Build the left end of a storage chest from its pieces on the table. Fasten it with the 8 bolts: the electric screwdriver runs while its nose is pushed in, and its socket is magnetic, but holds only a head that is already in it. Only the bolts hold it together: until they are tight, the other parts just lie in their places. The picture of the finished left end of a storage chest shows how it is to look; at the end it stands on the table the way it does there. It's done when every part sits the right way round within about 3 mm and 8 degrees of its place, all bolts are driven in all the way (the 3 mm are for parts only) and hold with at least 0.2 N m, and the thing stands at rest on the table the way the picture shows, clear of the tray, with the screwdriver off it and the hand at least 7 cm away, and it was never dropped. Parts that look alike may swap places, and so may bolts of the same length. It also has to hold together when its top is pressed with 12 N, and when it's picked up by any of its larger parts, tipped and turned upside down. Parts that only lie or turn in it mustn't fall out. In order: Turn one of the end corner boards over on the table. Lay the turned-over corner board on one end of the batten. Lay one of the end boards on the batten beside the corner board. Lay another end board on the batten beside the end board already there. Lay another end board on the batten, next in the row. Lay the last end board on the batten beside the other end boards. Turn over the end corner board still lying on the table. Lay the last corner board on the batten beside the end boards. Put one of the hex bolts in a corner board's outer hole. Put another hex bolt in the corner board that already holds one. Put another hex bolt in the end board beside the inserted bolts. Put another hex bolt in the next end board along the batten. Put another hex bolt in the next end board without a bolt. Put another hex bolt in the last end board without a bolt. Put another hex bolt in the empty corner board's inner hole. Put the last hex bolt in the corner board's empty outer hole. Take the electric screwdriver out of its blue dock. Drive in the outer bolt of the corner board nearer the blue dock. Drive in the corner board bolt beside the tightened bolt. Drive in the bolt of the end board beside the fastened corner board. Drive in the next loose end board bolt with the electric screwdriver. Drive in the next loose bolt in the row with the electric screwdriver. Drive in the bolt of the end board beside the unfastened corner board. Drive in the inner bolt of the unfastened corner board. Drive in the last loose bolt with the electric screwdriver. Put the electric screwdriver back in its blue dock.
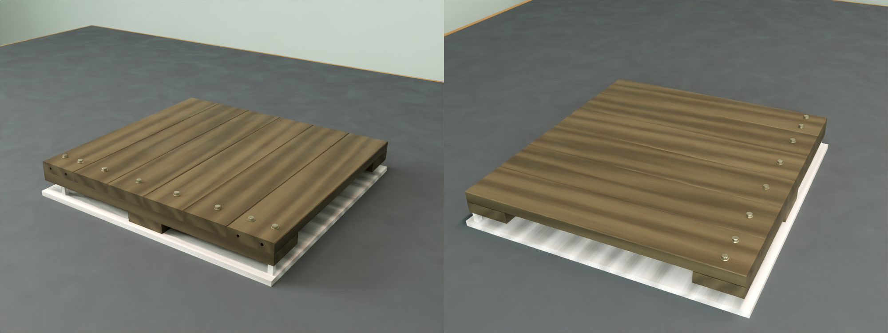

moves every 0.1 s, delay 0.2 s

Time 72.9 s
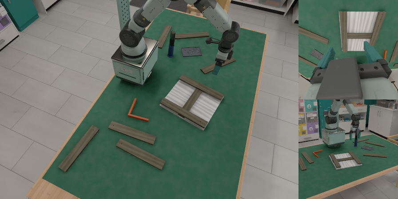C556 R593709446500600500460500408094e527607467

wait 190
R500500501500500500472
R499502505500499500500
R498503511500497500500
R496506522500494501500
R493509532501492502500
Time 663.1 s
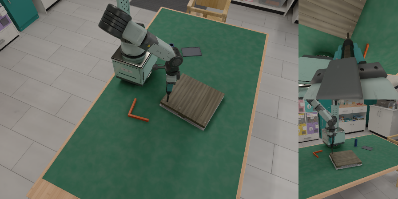C556 R528731427499600500494500400034e468618419

hold
hold
hold
hold
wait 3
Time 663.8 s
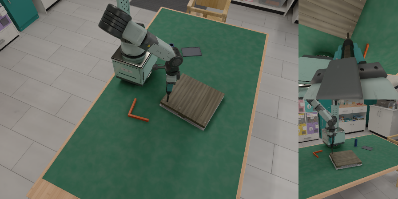C556 R528731427499600500494500400034e468618419

hold
hold
hold
hold
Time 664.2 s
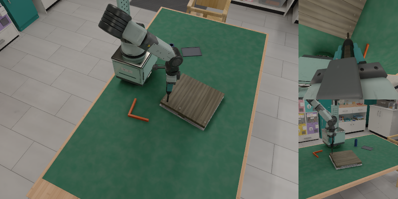C556 R528731427499600500494500400034e468618419

hold
hold
hold
hold
hold
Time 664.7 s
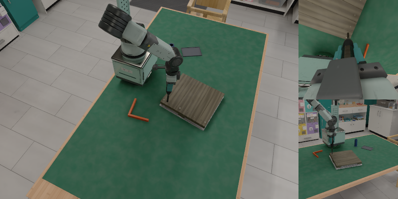C556 R528731427499600500494500400034e468618419

hold
hold
hold
hold
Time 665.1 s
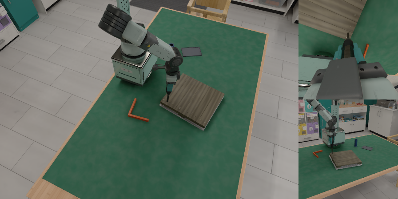C556 R528731427499600500495500400034e468618419

hold
hold
hold
hold
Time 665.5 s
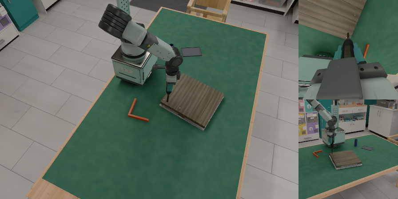C556 R528731427499600500494500400034e468618419

hold
hold
hold
hold
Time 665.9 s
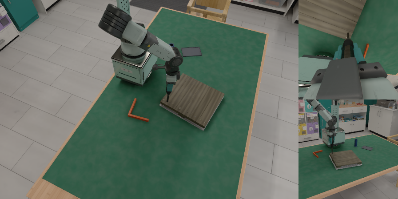C556 R528731427499600500494500400034e468618419

hold
hold
hold
hold
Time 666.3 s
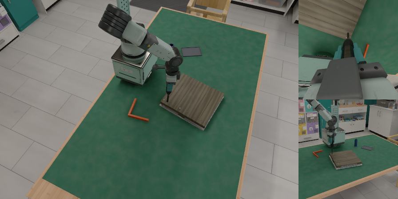C556 R528731427499600500494500400034e468618419

hold
hold
hold
hold
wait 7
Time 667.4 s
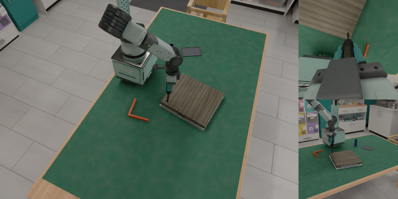C556 R528731427499600500494500400034e468618419

hold
hold
hold
hold
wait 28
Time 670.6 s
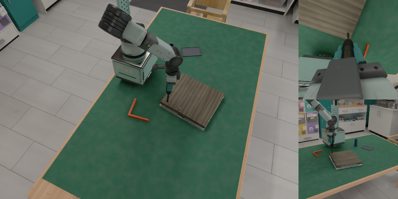C556 R528731427499600500494500400034e468618419

hold
hold
hold
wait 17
R500498500
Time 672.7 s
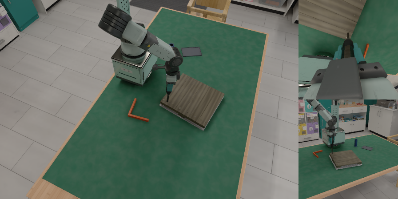C556 R528731427499600500494500400034e468618419

R501495501
R502491499
R505486497
R511488492
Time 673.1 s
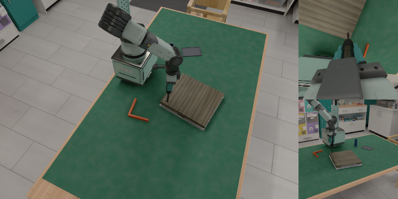C556 R529729427499600499494499400034e468617420

R519494487500501499500
R518500487500502499500e510510489
R511503492
R505503497
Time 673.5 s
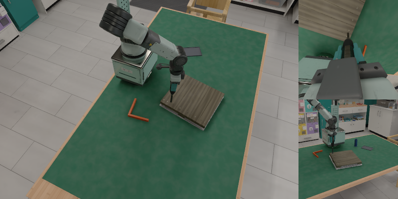C556 R535727422500600500492500400034e469619418

R502501499
R500501499
R500502499
R500502500
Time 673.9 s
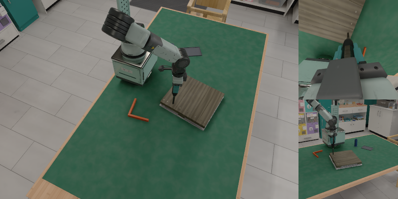C556 R536728422500600500492500400034e471620417

R500501500
R500503500
R500502500
hold
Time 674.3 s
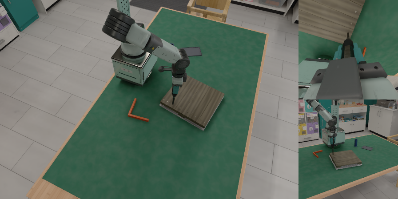C556 R536729422500600500492500400034e471621416

hold
hold
hold
hold
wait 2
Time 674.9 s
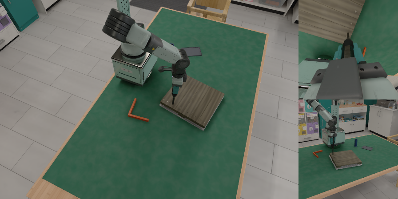C556 R536729422500600500492500400034e471621416

hold
R500503500
hold
R500503500
hold
R500503500
R500503500
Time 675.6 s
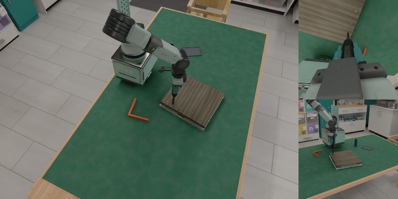C556 R536729422500600500492500400034e471621416

R500504500
hold
hold
hold
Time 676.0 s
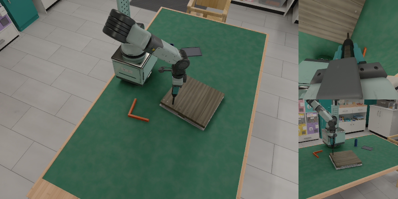C556 R536730422500600500492500400034e472621416

R500503500
R500504500
R500504500500500500500
hold
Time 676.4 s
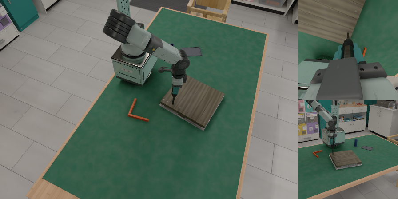C556 R536730422500600500492500400034e472621416

hold
hold
hold
hold
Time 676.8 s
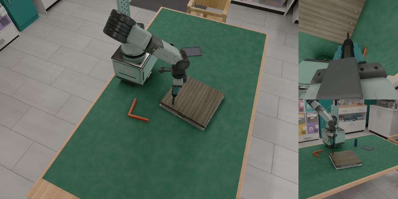C556 R536730422500600500492500400034e472622416

R500504500
hold
hold
hold
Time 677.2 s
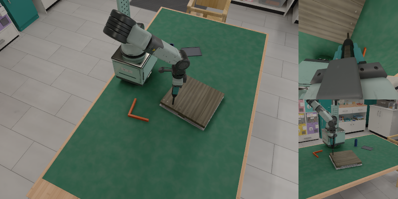C556 R536730422500600500492500400034e472622415

hold
hold
hold
R500504501
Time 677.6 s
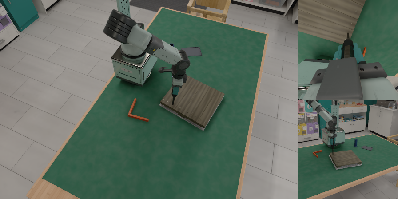C556 R536730422500600500492500400034e472622415

hold
hold
hold
hold
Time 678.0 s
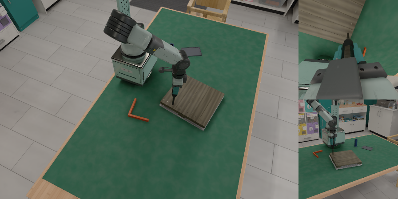C556 R536730422499600500492499400034e472622415

hold
hold
R499504500
hold
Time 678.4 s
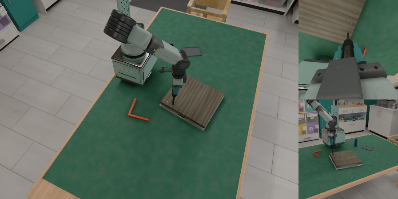C556 R536730422499600500492500400034e472622415

hold
hold
hold
hold
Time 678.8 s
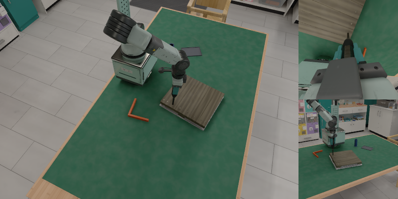C556 R536730422500600500492500400034e472622415

hold
R500504500
hold
hold
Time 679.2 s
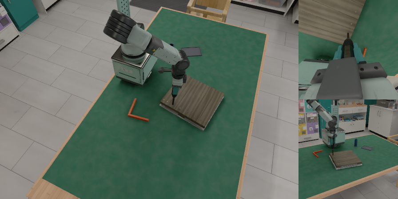C556 R536731422500600500492500400034e472622415

hold
hold
hold
hold
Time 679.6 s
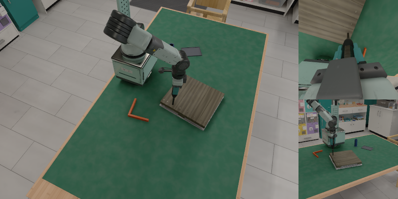C556 R536731422500600500492500400034e472622415

hold
R500504500
hold
hold
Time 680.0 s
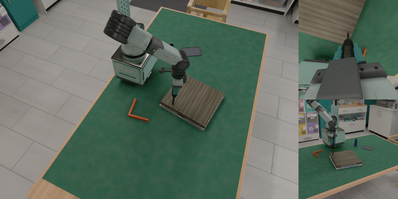C556 R536731422500600500492500400034e472622415

hold
hold
hold
hold
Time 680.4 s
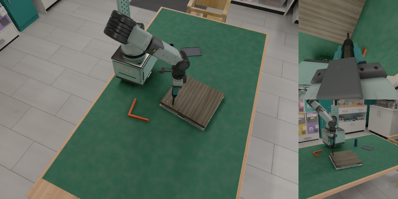C556 R536731422499600500492500400034e473622415

hold
R500504500
hold
hold
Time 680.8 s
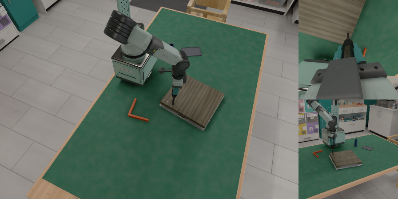C556 R536731422500600500492500400034e473622415

hold
hold
hold
hold
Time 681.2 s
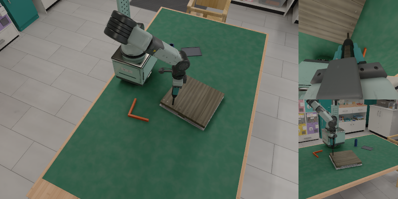C556 R536731422499600500492500400034e473622415

R499504500
hold
hold
hold
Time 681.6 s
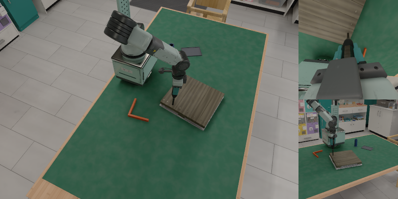C556 R536731422500600500494500400034e472622415

hold
hold
hold
hold
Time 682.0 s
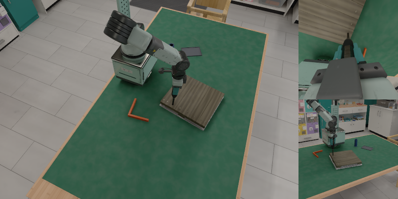C556 R536731422500600500492500400034e473622415

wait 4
Re607426609
hold
R500500498502501500500
hold
R500501500501500500500
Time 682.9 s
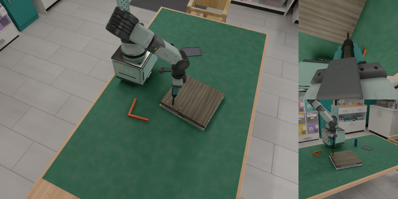C556 R536732422500600499493499400034e474620417

R500502501
hold
hold
hold
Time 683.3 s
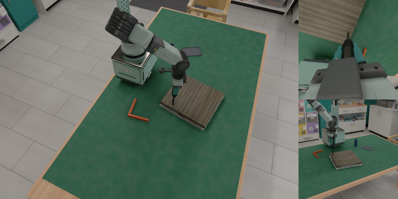C556 R536731422499600500493500400034e474620416

hold
hold
hold
hold
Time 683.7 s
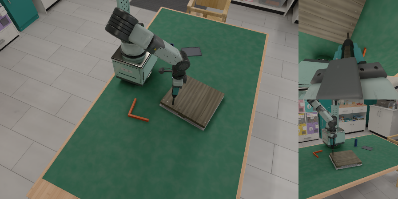C556 R536731422499600500493500400034e474620416

hold
hold
hold
hold
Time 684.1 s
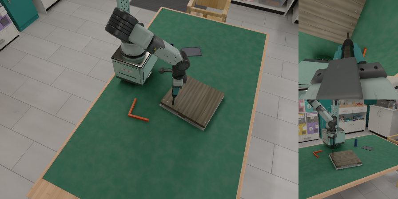C556 R536731422499600500493500400034e474620416

hold
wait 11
R500499500
R500496500
R500492501
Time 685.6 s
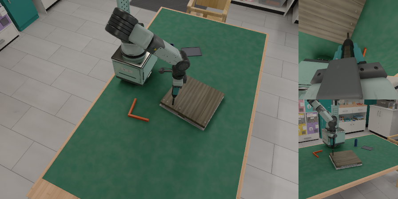C556 R536731422499600500493500400034e474620417

R501486501
R503484498e494497503
R509487493
R516491489
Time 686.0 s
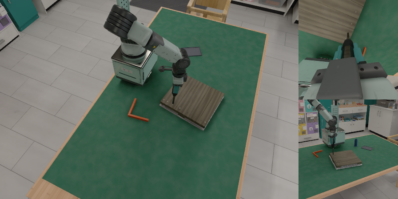C556 R537726421499600500493500400034e472619418

R523495484
R522499485
R516503490
R508504495
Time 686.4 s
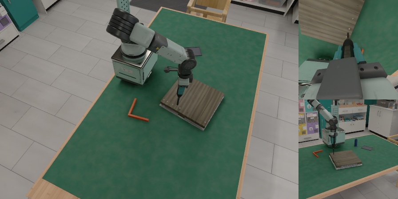C556 R545724416499600501493501400034e477622415

hold
R501501500
R500502500
R500502500
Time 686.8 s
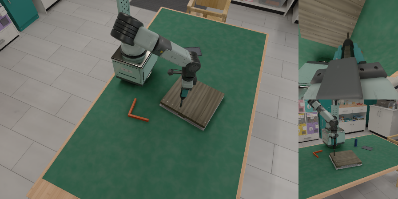C556 R547726415499600500493500400034e479623414

R499501500
R499501500
hold
R500500500
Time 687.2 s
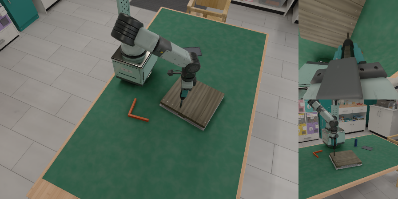C556 R547727414499600500493500400034e479624414

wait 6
R500500500
R500502500
R500504500
R500505500
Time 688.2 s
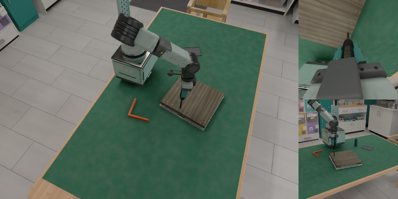C556 R547728414499600500493500400034e479624413

R500505500
R500505500
hold
hold
